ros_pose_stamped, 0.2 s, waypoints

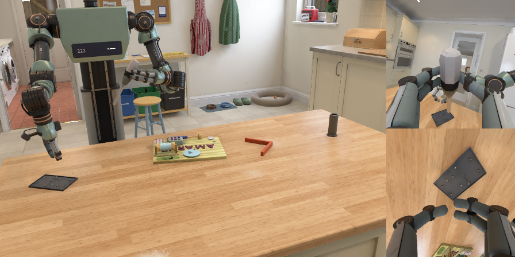R 610 -217 115, -12 12 -99, -96 -28 8, 9, tips 0 -14 130, 12 13 131, -12 12 131. L 497 96 377, 35 -89 29, -94 -31 17, 27, tips 0 21 144, 12 -23 146, -12 -23 146. Base. Camera 1845 -94 617, -89 29 -34, 32 95 -4
right_pose: {position: {x: 0.6104, y: -0.2169, z: 0.1152}, orientation: {x: -0.797, y: 0.598, z: 0.084, w: 0.013}}
right_gripper: {position: 0.0091}
right_thumb: {thumb_x: 0.0000, thumb_y: -0.0135, thumb_z: 0.1297}
right_index: {index_x: 0.0115, index_y: 0.0128, index_z: 0.1308}
right_middle: {middle_x: -0.0115, middle_y: 0.0125, middle_z: 0.1308}
left_pose: {position: {x: 0.4970, y: 0.0956, z: 0.3771}, orientation: {x: 0.520, y: -0.292, z: 0.619, w: 0.511}}
left_gripper: {position: 0.0271}
left_thumb: {thumb_x: 0.0000, thumb_y: 0.0214, thumb_z: 0.1443}
left_index: {index_x: 0.0115, index_y: -0.0229, index_z: 0.1464}
left_middle: {middle_x: -0.0115, middle_y: -0.0226, middle_z: 0.1464}
base: {forward: 0.0000, left: 0.0000, turn_left: 0.000}

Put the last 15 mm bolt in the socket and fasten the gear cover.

right_pose: {position: {x: 0.6104, y: -0.2169, z: 0.0452}, orientation: {x: -0.797, y: 0.598, z: 0.085, w: 0.013}}
right_gripper: {position: 0.0092}
right_thumb: {thumb_x: 0.0000, thumb_y: -0.0143, thumb_z: 0.1297}
right_index: {index_x: 0.0115, index_y: 0.0133, index_z: 0.1310}
right_middle: {middle_x: -0.0115, middle_y: 0.0132, middle_z: 0.1309}
left_pose: {position: {x: 0.4970, y: 0.0956, z: 0.3071}, orientation: {x: 0.520, y: -0.292, z: 0.619, w: 0.511}}
left_gripper: {position: 0.0125}
left_thumb: {thumb_x: 0.0000, thumb_y: -0.0094, thumb_z: 0.1293}
left_index: {index_x: 0.0115, index_y: 0.0032, index_z: 0.1363}
left_middle: {middle_x: -0.0115, middle_y: 0.0034, middle_z: 0.1363}
base: {forward: 0.0000, left: -0.0005, turn_left: 0.000}
